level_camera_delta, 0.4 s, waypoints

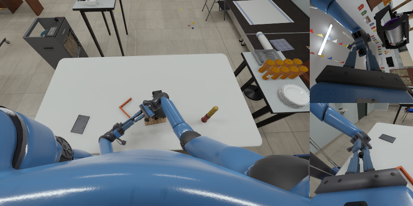R -128 760 281, -80 37 -47, -54 -12 83, 16. L -150 770 269, 81 -36 47, -11 69 72, 30. Base. Camera 977, 0 89 46, 100 0 0

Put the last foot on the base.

R524496515522490474485 L485508491 B500500500
